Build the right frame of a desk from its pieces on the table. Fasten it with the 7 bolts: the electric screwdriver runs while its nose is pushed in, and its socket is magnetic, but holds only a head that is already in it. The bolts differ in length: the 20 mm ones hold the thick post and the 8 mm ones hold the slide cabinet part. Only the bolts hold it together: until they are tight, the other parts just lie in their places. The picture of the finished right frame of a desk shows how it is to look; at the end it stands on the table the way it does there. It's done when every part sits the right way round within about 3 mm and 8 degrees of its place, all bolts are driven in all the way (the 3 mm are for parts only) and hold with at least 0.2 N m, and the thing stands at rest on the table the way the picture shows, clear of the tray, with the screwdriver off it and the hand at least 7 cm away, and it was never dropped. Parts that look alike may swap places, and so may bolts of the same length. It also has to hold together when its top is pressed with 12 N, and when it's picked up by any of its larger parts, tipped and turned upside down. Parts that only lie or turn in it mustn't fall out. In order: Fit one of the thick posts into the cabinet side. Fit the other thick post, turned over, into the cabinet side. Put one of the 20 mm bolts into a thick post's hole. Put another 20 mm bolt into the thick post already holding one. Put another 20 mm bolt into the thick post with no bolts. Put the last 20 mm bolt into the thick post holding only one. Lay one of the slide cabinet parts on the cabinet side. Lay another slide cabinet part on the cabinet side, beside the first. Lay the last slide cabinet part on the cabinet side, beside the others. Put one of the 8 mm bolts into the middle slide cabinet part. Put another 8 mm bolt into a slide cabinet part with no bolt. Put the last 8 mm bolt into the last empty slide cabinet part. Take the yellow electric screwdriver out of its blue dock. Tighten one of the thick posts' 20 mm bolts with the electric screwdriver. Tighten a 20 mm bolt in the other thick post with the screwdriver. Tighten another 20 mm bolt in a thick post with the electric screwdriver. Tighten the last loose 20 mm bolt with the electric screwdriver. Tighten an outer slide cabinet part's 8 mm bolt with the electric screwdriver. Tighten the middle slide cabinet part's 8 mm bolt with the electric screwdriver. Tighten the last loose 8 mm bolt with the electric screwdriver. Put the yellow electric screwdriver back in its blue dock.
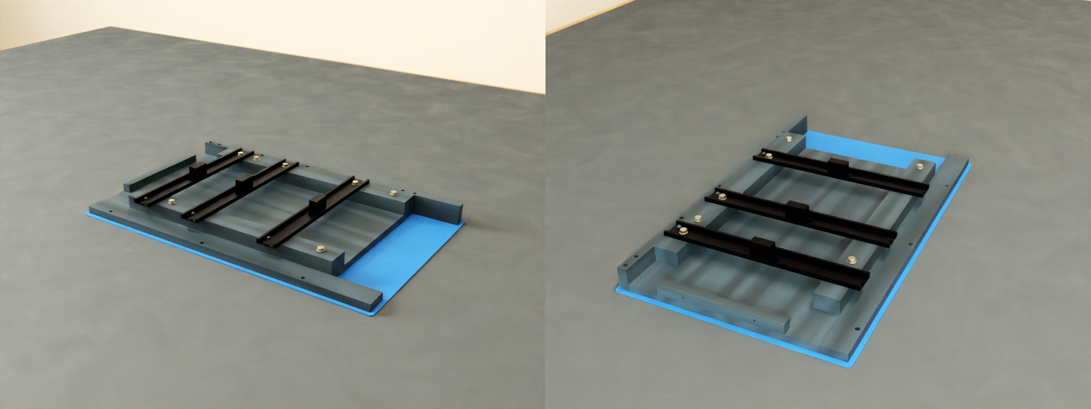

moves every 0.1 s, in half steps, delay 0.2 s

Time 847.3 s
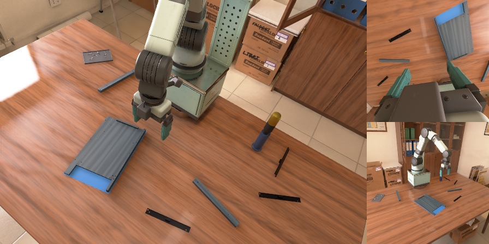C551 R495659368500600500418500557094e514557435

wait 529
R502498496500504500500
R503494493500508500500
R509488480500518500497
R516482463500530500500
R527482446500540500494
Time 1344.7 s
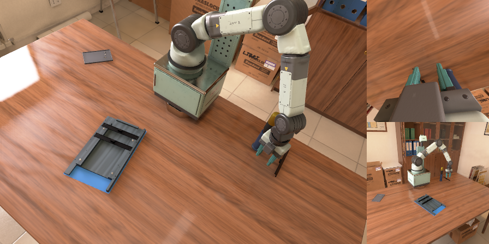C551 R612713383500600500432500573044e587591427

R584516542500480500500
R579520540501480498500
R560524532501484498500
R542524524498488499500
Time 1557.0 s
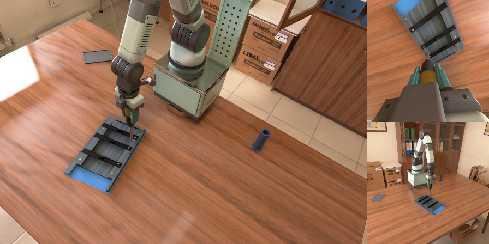C551 R474690401500600500426500567037e498560434

R503502503
hold
R500500500
hold
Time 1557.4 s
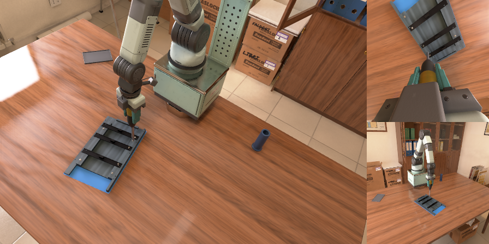C551 R475691402500600500426500567037e498560433

hold
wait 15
R500502500
R500504500
R500506500
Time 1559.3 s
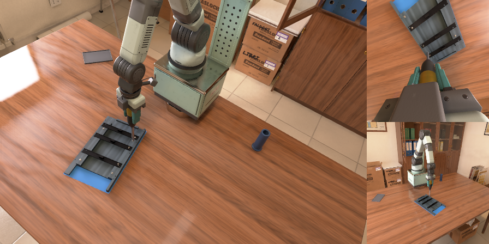C551 R475691402500600500426500567037e498561433

R500506500
R500504500
hold
R500504500
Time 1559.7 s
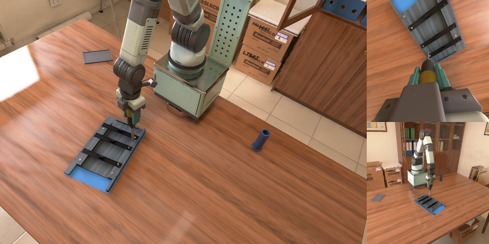C551 R475692402500600500426500567037e498561432

hold
R500506500
hold
hold
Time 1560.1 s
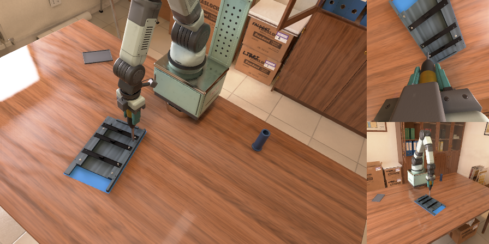C551 R475693402500600500426500567037e497561432

hold
hold
hold
hold
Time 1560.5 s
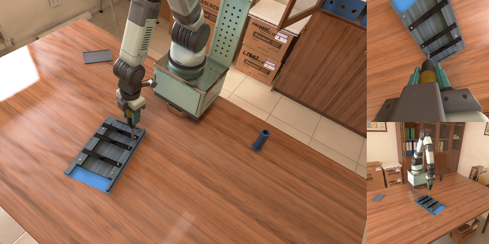C551 R475693402500600500426500567037e497562432

hold
hold
hold
R500504500
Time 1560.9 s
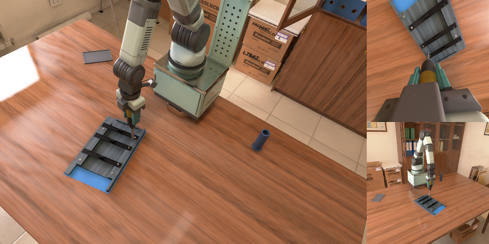C551 R475693402500600500426500567037e497562432

hold
hold
R502504501
hold
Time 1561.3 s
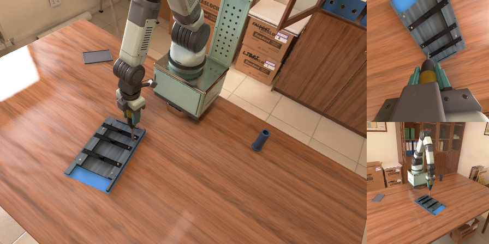C551 R475693402500600500426500567037e497562432

R500506500
hold
hold
hold
